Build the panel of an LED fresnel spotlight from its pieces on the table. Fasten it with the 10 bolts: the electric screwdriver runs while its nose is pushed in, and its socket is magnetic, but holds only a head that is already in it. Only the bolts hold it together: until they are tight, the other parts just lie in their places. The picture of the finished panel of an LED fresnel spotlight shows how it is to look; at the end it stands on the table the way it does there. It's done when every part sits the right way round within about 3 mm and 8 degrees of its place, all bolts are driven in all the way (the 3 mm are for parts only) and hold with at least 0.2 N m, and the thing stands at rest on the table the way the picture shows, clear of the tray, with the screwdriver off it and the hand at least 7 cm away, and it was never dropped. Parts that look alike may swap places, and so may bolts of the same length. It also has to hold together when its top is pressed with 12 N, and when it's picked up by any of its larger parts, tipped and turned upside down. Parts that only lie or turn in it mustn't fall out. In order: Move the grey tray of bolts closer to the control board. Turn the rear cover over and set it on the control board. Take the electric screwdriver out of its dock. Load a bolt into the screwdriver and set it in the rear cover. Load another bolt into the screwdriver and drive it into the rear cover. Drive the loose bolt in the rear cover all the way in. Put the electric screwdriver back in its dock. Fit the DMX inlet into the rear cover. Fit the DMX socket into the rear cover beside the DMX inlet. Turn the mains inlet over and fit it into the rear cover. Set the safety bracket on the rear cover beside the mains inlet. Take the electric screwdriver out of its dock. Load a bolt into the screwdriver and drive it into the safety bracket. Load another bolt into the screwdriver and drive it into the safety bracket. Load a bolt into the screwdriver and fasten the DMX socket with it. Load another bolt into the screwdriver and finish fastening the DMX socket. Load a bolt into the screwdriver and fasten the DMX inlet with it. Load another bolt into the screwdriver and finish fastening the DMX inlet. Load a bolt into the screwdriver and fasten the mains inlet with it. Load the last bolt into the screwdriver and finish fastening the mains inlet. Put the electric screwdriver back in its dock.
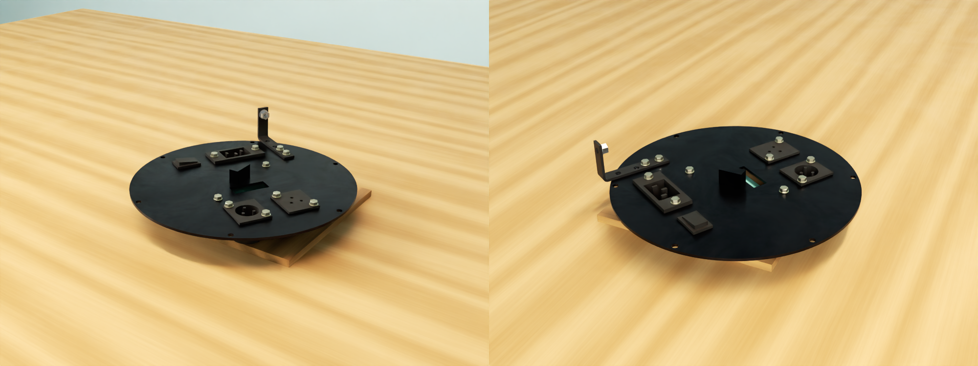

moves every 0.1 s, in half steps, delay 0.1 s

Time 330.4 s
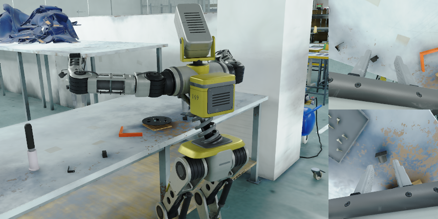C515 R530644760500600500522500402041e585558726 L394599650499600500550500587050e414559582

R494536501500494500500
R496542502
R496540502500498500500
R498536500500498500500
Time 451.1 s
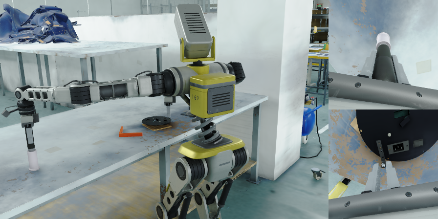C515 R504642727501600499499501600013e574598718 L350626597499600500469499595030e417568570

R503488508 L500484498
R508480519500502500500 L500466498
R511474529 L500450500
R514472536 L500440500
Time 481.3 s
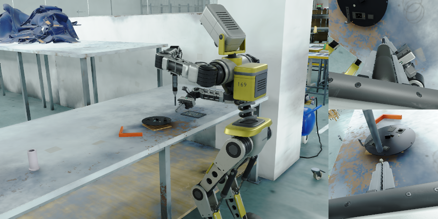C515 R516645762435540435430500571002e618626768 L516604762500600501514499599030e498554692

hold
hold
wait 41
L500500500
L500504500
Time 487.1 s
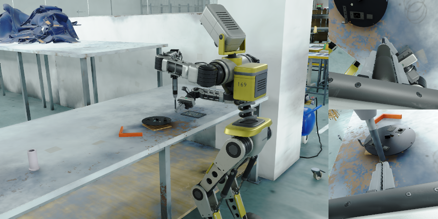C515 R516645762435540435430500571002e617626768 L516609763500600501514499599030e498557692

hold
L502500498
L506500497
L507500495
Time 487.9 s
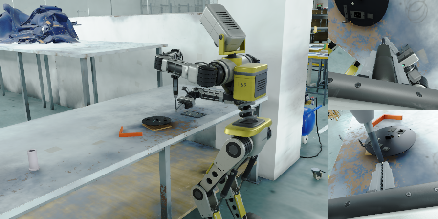C515 R516645762435539435429500570002e617626768 L517609762499600501514499599030e497557692

L496498502
L498498504
L500498504
L502498504
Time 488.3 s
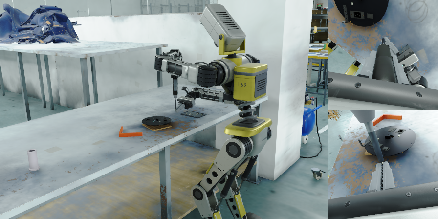C515 R516645762435539435429500571002e617626768 L516610762500600500514500599030e498557692

L502498504
L504498502
L506498501504520500500
L504498496504564500500
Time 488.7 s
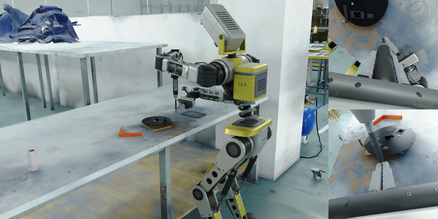C515 R516645763435539435429500571002e617626768 L517610762500600500516500599030e498557693

L501498494502600498500
L496498496500614498500
L496498498500614500500
L494498499500612500500
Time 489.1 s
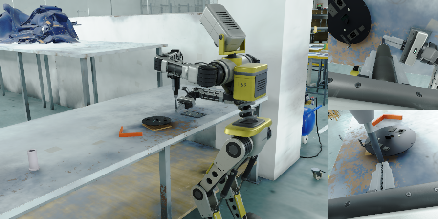C515 R516645762435539435429500570002e617626768 L517610762500600501584500554030e497558692

L496498502500576500500
L498500502500488500500
L502498502502414500500
L504498502502386502500
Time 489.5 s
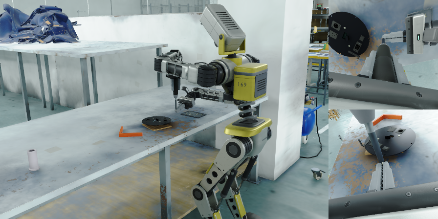C515 R516645762435539435429500571002e617626768 L516610762500600501585499553030e497558692

L502498502500384502500
L502498502500388500500
L500498502502406500500
L500496500502450500500
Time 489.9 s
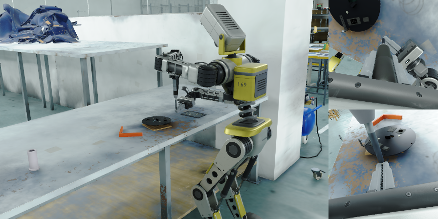C515 R516645762435539435429500570001e617626768 L517610762500600501520499598030e498557692

L500496500500484500500
L500498500500498502500
hold
hold
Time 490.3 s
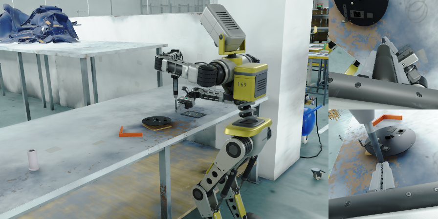C515 R516645762435539435429500570001e617626768 L517610762500600501514499599030e498557692

hold
hold
hold
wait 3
R500500500500500500514
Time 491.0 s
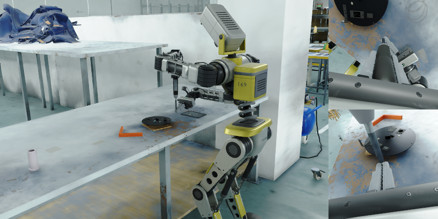C515 R516645762435539435429500571002e617626768 L517610762500600501514499599030e498557692

R500500500500500500512
hold
L500494498
L498488496
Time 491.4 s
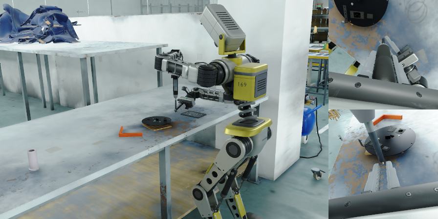C515 R516645762435539435429500571014e617626768 L517609762499600501514499599030e498557692

R498500498 L492480485
R496498496500500498486 L484474468500500498500
R489494487502498498500 L472474448
R481488476504496498500 L462478433
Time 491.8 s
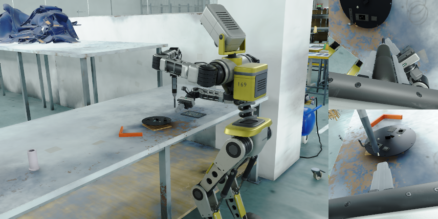C515 R515644761436540435429500570000e616626768 L513605755500600501514499599030e492555686

R470482462504492496500 L457492422
R460478451507488495500 L455510418498500498500
R451480438509486493500 L455528418e457510420
R446488431511486491500 L457540422
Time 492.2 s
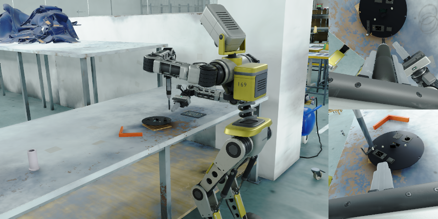C515 R508641753442545432424499565000e610625768 L505605740501600501514499599030e484555673

R442498429511486491500 L465540435
R440506430509484493500e420484474 L475536455
R443514435509486495500 L485528474
R451520442509488495500 L493518489
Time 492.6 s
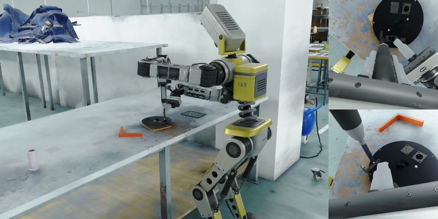C515 R494641735454554430416500555000e590621764 L497615727501600501514499599030e477559658

R461524455507490495500 L498508496
R474524469504492496500
R484520482
R493516493
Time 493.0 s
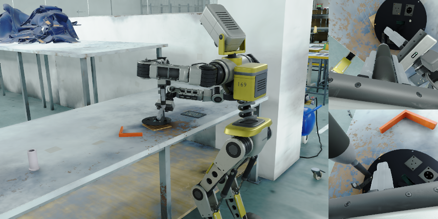C515 R488646728459558429413500550000e582619760 L497616727501600501514499599030e477560657

R498510500
R500508500
hold
R500502500
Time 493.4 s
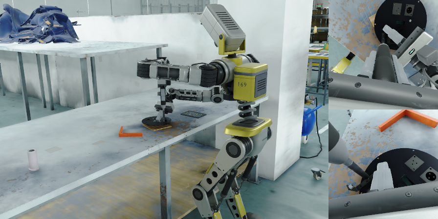C515 R487648728459558429413500550000e581619759 L497616727501600501514499599030e477560657

hold
hold
hold
hold
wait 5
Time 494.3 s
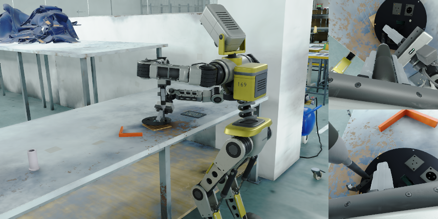C515 R487648728459557429413500550000e581619759 L497616727501600501514499599030e477560657

hold
hold
hold
hold
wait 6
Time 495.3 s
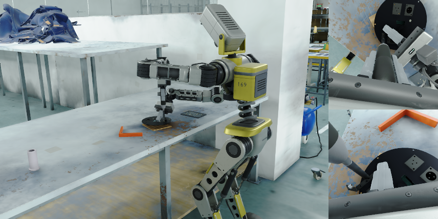C515 R487648728459557429413500550000e581619759 L497616727501600501514499599030e477560657

R500502500
R500506500 L500502498
R500508500 L500506498
R500510500 L500508498
R502508500 L498506500
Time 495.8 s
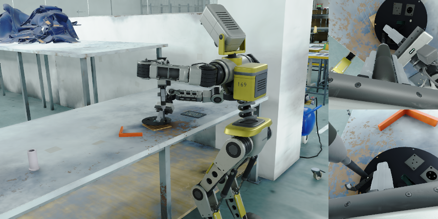C515 R487649728459558429413500550000e581619759 L497617727501600501514499599030e477560657

R502504500
hold
L498498500
hold
L500498498
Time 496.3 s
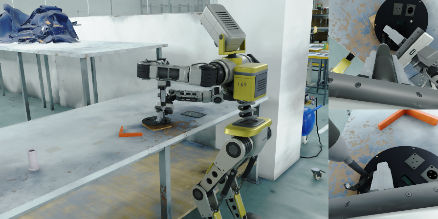C515 R487650728459557429413500550000e581619759 L497618727501600501514499599030e477561657

hold
L502498498
L502498500
L502498502
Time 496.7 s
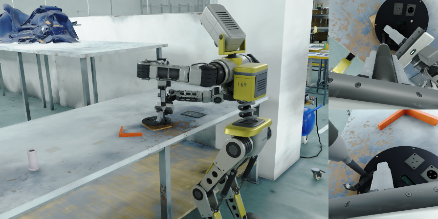C515 R487650728459557429413500550000e581619759 L497618726501600501514499599030e477561657

hold
L500500502
hold
L498500500
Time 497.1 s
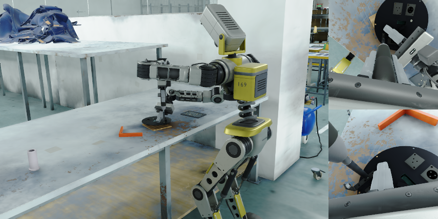C515 R487650728459557429413500550000e581619759 L497618727501600501514499599030e477561657

L498502498
hold
hold
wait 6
L498500502
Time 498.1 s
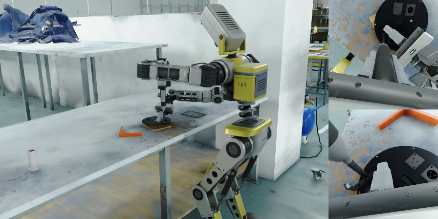C515 R487650728459557429413500550000e581619759 L497618726501600501514499599030e477561657

L498498502
L498498500
hold
L502496498
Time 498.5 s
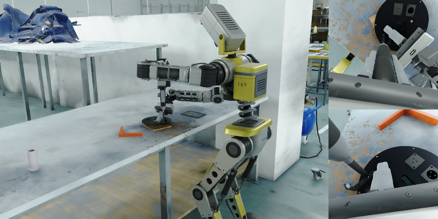C515 R487650728459557429413500550000e581619759 L497618726501600501514499599030e477561657

L504496500
L502498504
L497498506
L496498500
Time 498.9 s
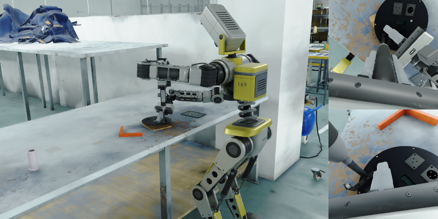C515 R487650728459557429413500550000e581619759 L497618727501600501514499599030e477561657

L499498494
L504500496
L506500503
L502500504
